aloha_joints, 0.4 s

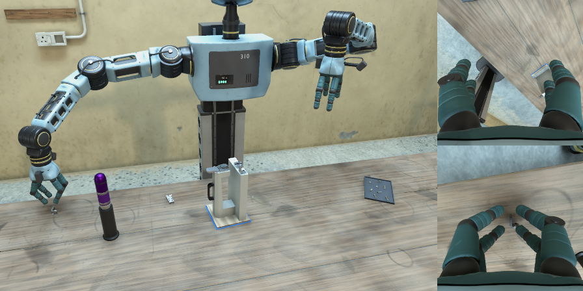R joints 52 88 -83 60 106 -64 -114, 321 -678 44, 0 1 -100, 13 99 1, 16, tips 19 -16 131, 19 16 131, -19 17 131, -19 -17 131. L joints 115 50 -91 101 -70 104 14, 446 207 363, 0 0 -100, 77 -64 0, 112, tips 19 66 131, 19 -66 131, -19 -66 131, -19 66 131. Torso joints 686. Base. Camera 1327 -333 709, -87 19 -46, 22 98 0
[2.014, 0.873, -1.595, 1.766, -1.222, 1.821, 0.236, 1.00, 0.019, 0.066, 0.131, 0.019, -0.066, 0.131, -0.019, -0.066, 0.131, -0.019, 0.066, 0.131, 0.914, 1.544, -1.447, 1.053, 1.843, -1.108, -1.998, 0.14, 0.019, -0.016, 0.131, 0.019, 0.016, 0.131, -0.019, 0.017, 0.131, -0.019, -0.017, 0.131, 0.686, 0.000, 0.000, 0.000]

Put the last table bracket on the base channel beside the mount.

[2.014, 0.873, -1.594, 1.765, -1.221, 1.821, 0.236, 1.00, 0.019, 0.066, 0.131, 0.019, -0.066, 0.131, -0.019, -0.066, 0.131, -0.019, 0.066, 0.131, 0.896, 1.542, -1.459, 1.055, 1.861, -1.076, -1.996, 0.15, 0.019, -0.017, 0.132, 0.019, 0.016, 0.131, -0.019, 0.017, 0.131, -0.019, -0.017, 0.131, 0.686, 0.000, 0.000, 0.000]
